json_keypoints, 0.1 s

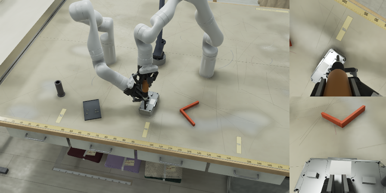R 420 -1 69, -13 73 -67, 98 0 -19, 12. L 487 14 243, 1 0 -100, 47 -88 1, 36. Camera 1592 258 1328, -68 -15 -72, -21 98 -1
{"right": {"points": [435.8, -88.5, 150.0, 404.3, -1.1, 72.4, 435.6, -1.0, 66.4]}, "left": {"points": [485.9, 14.4, 362.6, 499.7, -10.8, 242.7, 473.4, 38.7, 242.4]}}

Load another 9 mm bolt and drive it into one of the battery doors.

{"right": {"points": [433.4, -89.1, 140.4, 400.7, -2.9, 61.9, 431.5, -2.8, 55.5]}, "left": {"points": [485.8, 14.6, 358.4, 490.7, 5.5, 238.4, 481.1, 23.6, 238.4]}}
